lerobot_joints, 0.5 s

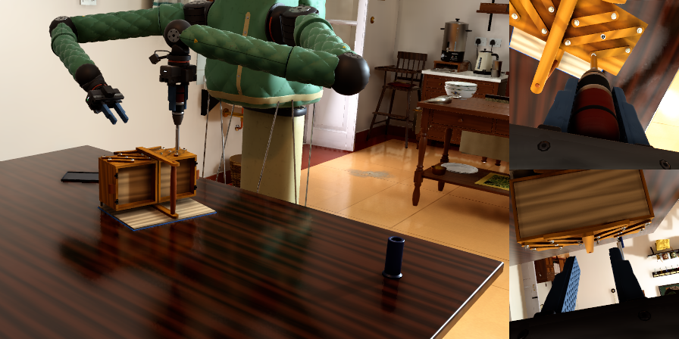R joints 79 53 -99 117 -71 27 140, 673 -45 237, 8 83 -56, -99 10 0, 33. L joints 73 51 -72 122 83 -99 159, 650 191 312, 0 0 -100, -100 0 0, 35. Torso joints 756. Camera 1955 1449 631, -78 -57 -27, -60 80 5
{"right_j1.pos": 79.2, "right_j2.pos": 52.5, "right_j3.pos": -98.6, "right_j4.pos": 117.3, "right_j5.pos": -71.1, "right_j6.pos": 26.8, "right_j7.pos": 139.5, "right_grip.pos": 30, "left_j1.pos": 72.9, "left_j2.pos": 50.8, "left_j3.pos": -71.9, "left_j4.pos": 122.0, "left_j5.pos": 82.9, "left_j6.pos": -99.2, "left_j7.pos": 159.0, "left_grip.pos": 32, "t1.pos": 756.2}

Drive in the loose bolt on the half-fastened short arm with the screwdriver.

{"right_j1.pos": 79.2, "right_j2.pos": 52.6, "right_j3.pos": -98.6, "right_j4.pos": 117.3, "right_j5.pos": -71.1, "right_j6.pos": 26.8, "right_j7.pos": 139.5, "right_grip.pos": 30, "left_j1.pos": 72.6, "left_j2.pos": 50.7, "left_j3.pos": -72.1, "left_j4.pos": 122.0, "left_j5.pos": 82.6, "left_j6.pos": -99.0, "left_j7.pos": 158.9, "left_grip.pos": 23, "t1.pos": 756.3}
